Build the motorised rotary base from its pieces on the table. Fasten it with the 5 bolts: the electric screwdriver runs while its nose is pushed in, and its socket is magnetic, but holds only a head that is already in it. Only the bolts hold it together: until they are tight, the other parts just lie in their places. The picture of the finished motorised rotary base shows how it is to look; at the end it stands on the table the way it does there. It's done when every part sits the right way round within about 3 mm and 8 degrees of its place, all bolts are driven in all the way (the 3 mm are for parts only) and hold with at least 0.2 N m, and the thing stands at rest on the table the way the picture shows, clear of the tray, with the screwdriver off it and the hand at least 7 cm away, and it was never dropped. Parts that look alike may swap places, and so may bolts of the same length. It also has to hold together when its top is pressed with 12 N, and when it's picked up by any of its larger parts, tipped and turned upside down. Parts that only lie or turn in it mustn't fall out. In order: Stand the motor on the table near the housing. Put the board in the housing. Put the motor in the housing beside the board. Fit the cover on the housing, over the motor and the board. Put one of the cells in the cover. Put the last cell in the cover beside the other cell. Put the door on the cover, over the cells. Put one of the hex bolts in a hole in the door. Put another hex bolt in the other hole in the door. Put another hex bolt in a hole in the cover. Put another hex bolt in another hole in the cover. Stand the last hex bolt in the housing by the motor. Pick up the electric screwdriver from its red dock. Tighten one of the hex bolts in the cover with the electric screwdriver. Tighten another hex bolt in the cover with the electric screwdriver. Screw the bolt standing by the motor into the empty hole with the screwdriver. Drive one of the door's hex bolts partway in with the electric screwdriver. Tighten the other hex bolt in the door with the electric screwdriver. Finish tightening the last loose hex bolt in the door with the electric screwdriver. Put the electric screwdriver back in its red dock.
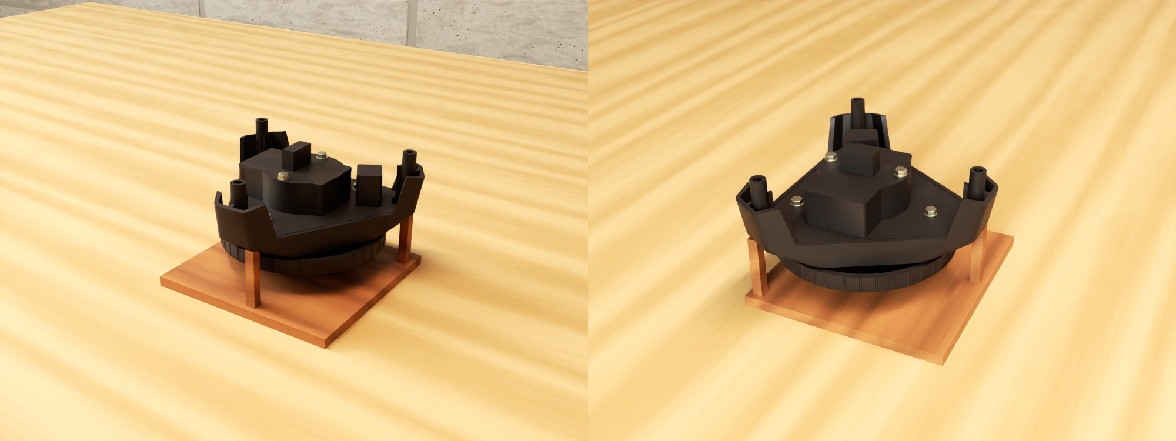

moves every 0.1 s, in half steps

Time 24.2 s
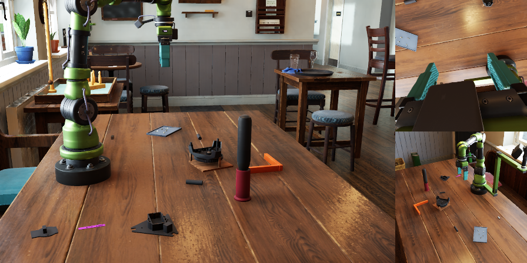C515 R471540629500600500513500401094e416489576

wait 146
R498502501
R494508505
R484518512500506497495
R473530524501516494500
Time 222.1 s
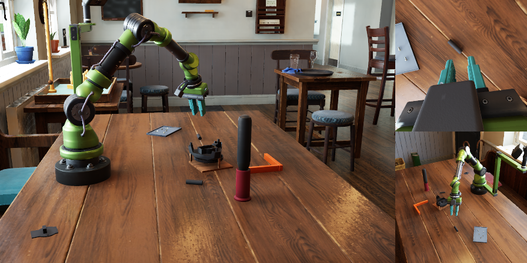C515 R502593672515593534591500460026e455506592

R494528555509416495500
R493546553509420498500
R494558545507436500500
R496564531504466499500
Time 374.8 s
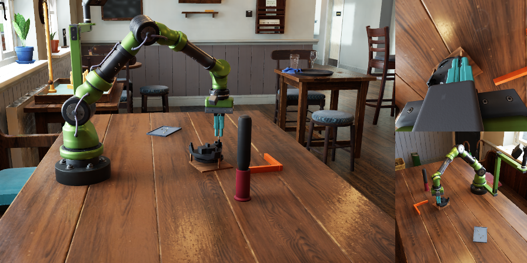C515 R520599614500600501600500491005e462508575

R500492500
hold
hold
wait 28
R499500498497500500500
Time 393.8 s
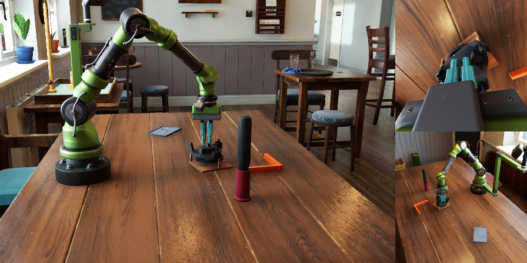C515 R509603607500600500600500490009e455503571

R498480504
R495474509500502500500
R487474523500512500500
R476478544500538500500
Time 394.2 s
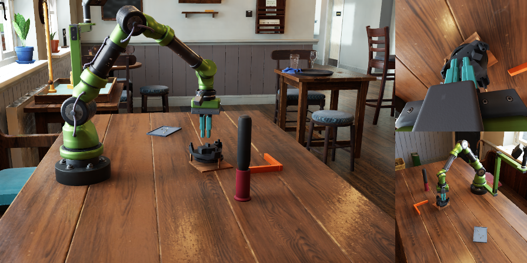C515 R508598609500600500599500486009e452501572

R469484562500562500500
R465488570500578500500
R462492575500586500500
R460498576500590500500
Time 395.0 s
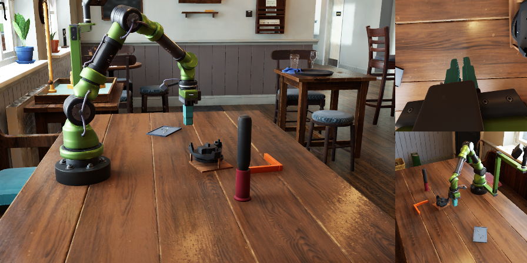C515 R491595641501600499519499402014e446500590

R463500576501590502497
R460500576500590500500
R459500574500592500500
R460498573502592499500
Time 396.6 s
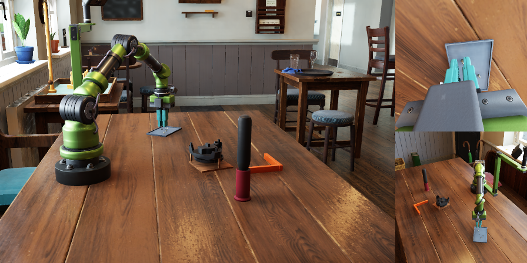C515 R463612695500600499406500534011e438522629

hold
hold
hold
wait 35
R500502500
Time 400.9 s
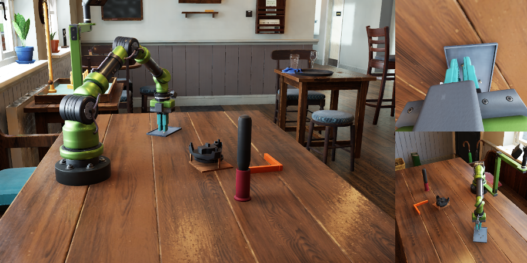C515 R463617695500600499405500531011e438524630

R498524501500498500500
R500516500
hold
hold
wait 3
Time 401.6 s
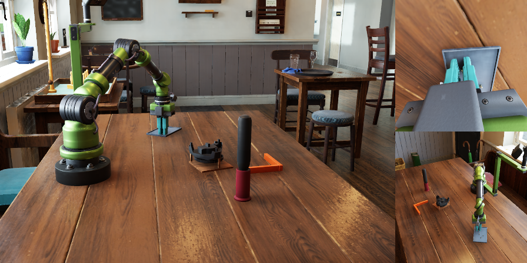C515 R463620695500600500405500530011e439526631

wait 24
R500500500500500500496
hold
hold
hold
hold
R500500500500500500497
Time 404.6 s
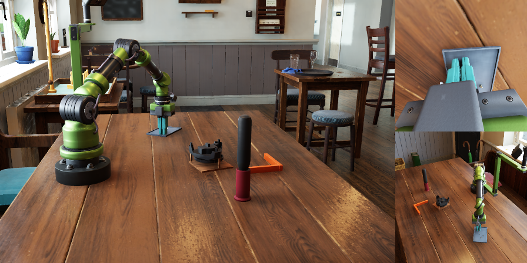C515 R463620695500600500405500530006e439526631

hold
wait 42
R500492497
R504482495
R511480484498498501500
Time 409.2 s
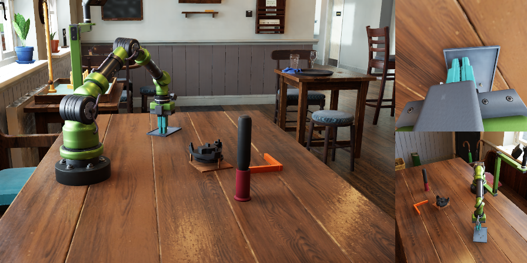C515 R463618695500600500405500530006e439525630

R520484470497496502500
R532484450492494503500
R544484433487490503500
R553482421482486503500
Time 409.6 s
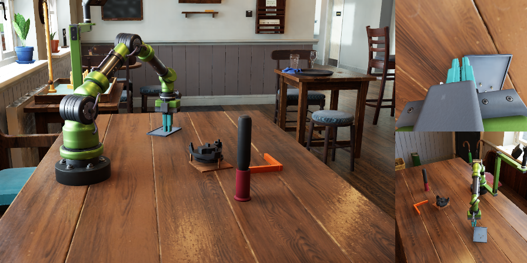C515 R470614685498600494403500525006e442521625

R554482416482484503500
R555480415481484502500
R557480413481486502500
R554480413481486502500
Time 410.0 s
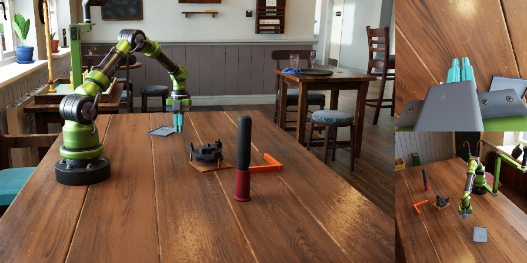C515 R482610666498598480401500514006e446517619

R553480411478484501500
R554478413480484500500e519490475
R557480413480486500500
R558480415480486500500
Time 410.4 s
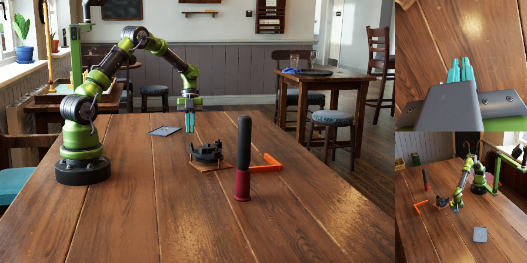C515 R495606646500594466400501502006e449515614

R557480416482484499500
R557480416482484499500
R558480415480486497500
R557480413482486496500
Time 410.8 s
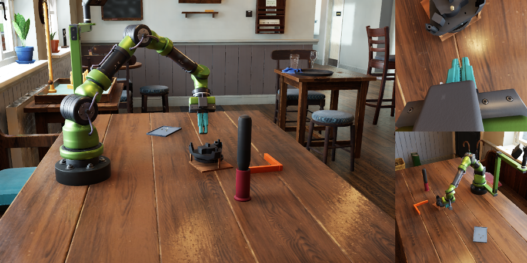C515 R507601627506588453400501490006e451513610

R554480416482486496500
R548482428485488497500
R539486442488490497500
R527492459
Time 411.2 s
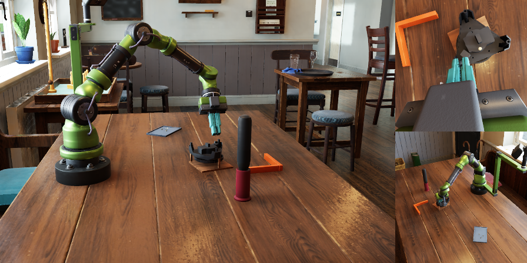C515 R518597611512582444402502481006e453512607

R514496479
R505498491
hold
hold
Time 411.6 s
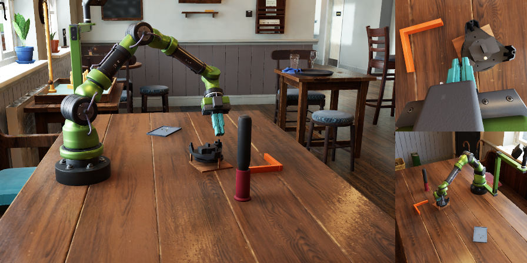C515 R520597608513582444402502480006e454512606

hold
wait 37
R500500500497498500500
R501502502489498499500
R500502503480500497500
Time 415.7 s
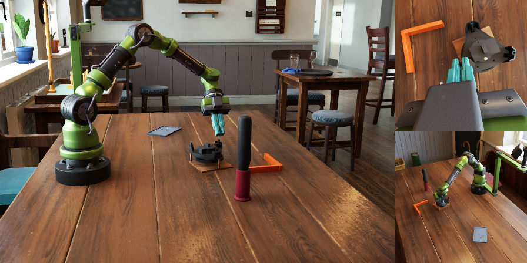C515 R520597608514578439402501479006e454513607

R498502504475500497500
R498502504474498495500
R498504504474498495500
R500504503478498497500
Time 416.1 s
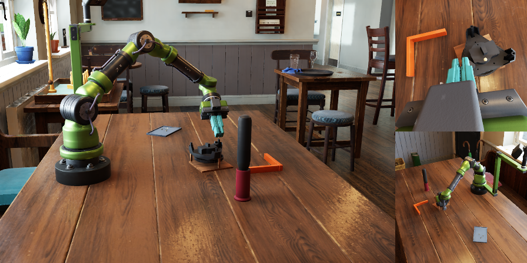C515 R519598609517565426402500478006e453519615

R501504502486498498500
R500504500
R500504497
R500504497
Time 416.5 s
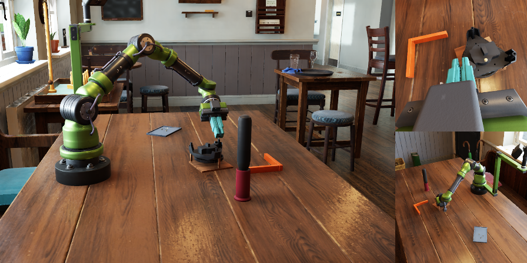C515 R520598609518561423403500478006e453522618

R499504496
R499502496497500500500
R500502497490500497500
R500500500488500497500
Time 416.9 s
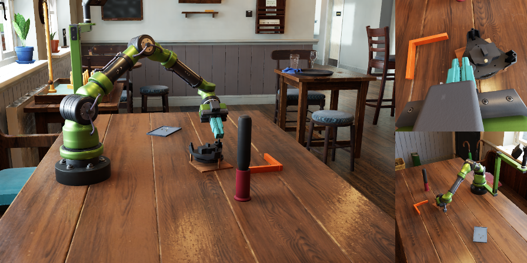C515 R520598609519557420403501477006e453523619

R500500500488502497500
R500500500486502498500
R500500500486500498500
R498500501488498497500
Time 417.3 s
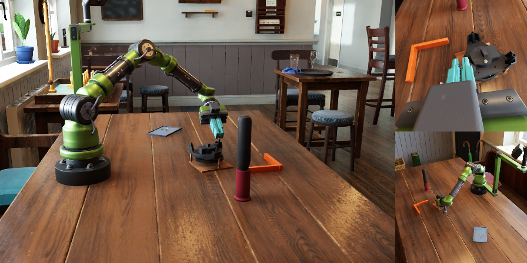C515 R519598609519549415402500478006e453527623

R498500501488500497500
R498500501488500497500
R501500502488500497500
R501500502486500498500
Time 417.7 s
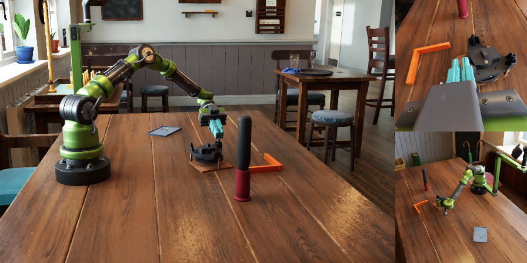C515 R519598609520540411402500478006e452531626

R501500502486500498500
R498500501489500496500
R498502501493500498500
R500502500497500500500
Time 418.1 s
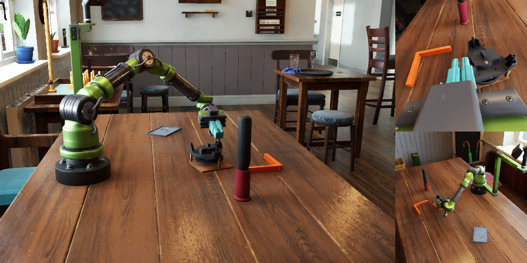C515 R519598609521533408402500478006e452536629

hold
hold
hold
R500500500
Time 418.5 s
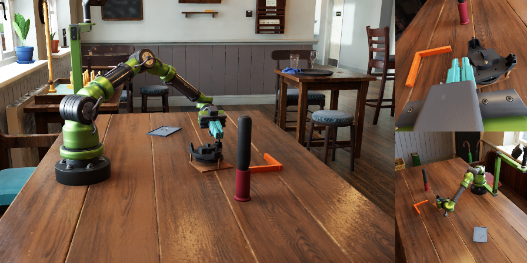C515 R519598609521533408403500478006e452536629

hold
hold
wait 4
R500500500500500500504
hold
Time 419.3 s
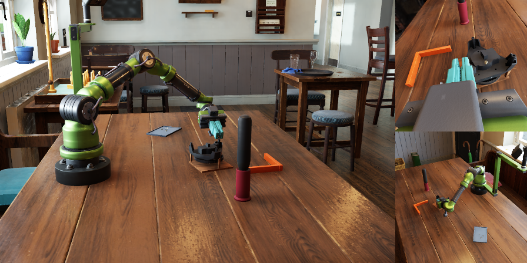C515 R519598609521533408403500478008e452536629

hold
hold
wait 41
R498492504
R498484507
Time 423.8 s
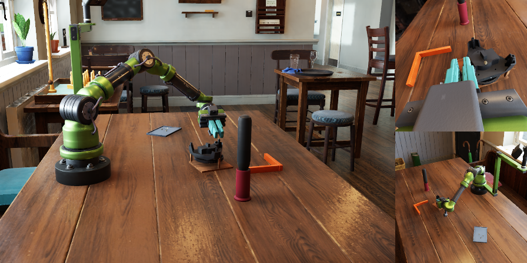C515 R519597610521533408403500478010e452536629

R499476506506500501500
R500472503515500503504
R500476500533500507500
R500484497550500512500
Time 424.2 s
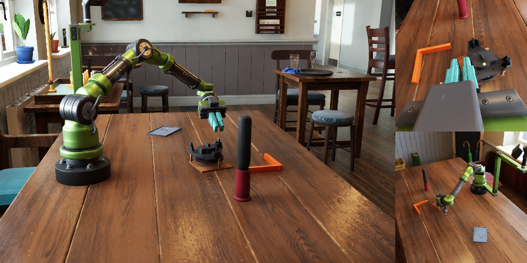C515 R519592610520550416403500478013e451527624

R502492496559500515500e510416414
R502498496565498516500
R500500497566498517500
R499500498565500516500
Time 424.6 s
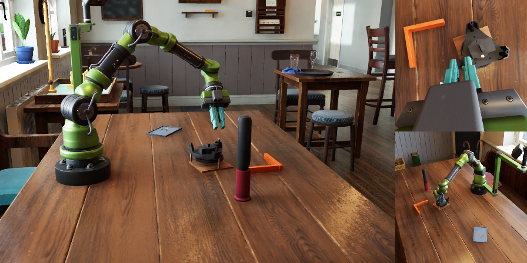C515 R519591610511586450403499477014e452510605

R500502497565500516500
R502504496565500516503
R502510496555500513500
R500518497543500510500
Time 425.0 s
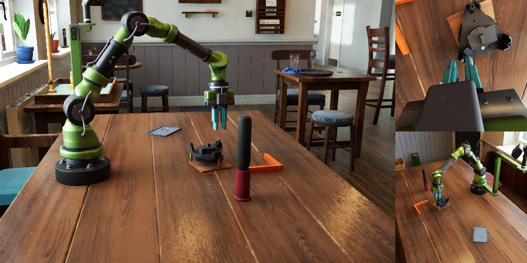C515 R519593609502600491403500477017e453503588

R500522500528500506496
R500520500
hold
R500504500
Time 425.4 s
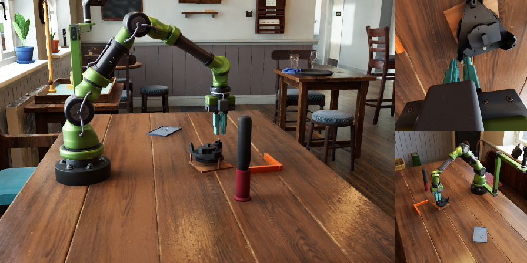C515 R519596609500600500403500477013e455504585

hold
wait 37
R499504498
R500512497
R500520497
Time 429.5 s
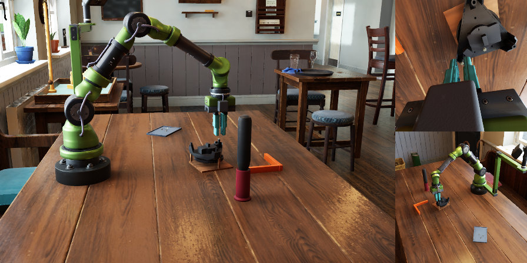C515 R519597609500600499403500477013e455504585

R500520500
R500516500
R500510500
R500506500
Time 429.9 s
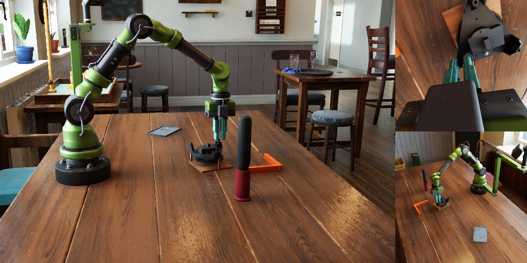C515 R519601609500600499403500477013e456505585

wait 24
R500500500500500500487
hold
hold
hold
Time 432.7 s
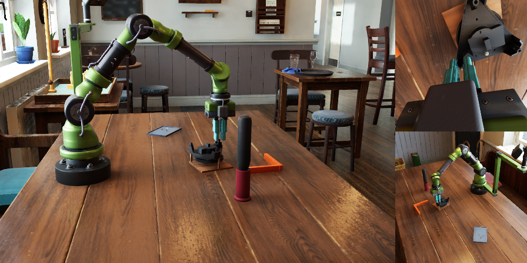C515 R519601609500600499403500477009e456505585

hold
hold
hold
hold
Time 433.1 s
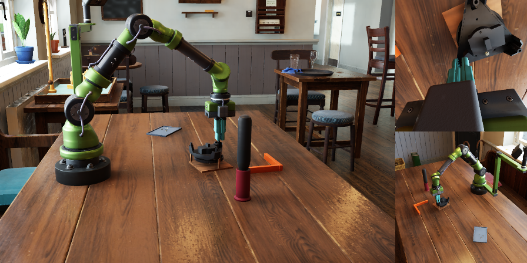C515 R519601609500600499403500477005e456505585

hold
hold
hold
hold
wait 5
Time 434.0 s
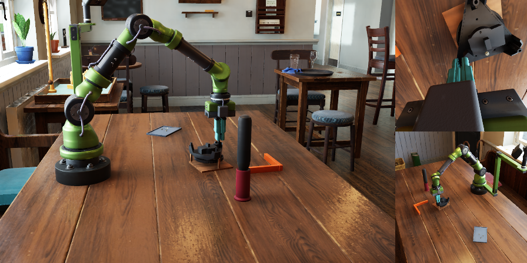C515 R519601609500600499403500477005e456505585

hold
hold
hold
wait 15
R500496500
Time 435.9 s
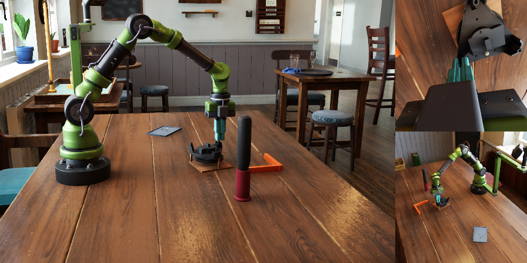C515 R519601609500600499403500477005e456505585

R500492500
R500488500
R500488497
R502488499
